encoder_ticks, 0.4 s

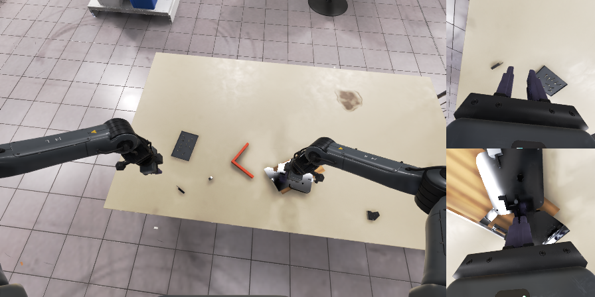R joints 64 46 -109 87 -51 -15 56, 413 -307 42, 0 0 -100, -95 32 0, 3. L joints 83 47 -118 103 -58 -11 64, 419 272 149, 0 0 -100, 98 17 0, 30. Torso joints 547. Base. Head 0 69. Camera 216 0 894, 36 0 -93, 0 -100 0
2775,2575,807,3032,1467,1872,2691,3,2995,2586,706,3219,1385,1917,2771,30,547,0,0,2048,2049,2831

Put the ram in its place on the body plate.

2775,2581,807,3029,1471,1875,2682,4,2995,2586,706,3219,1385,1917,2771,30,547,0,0,2048,2049,2831
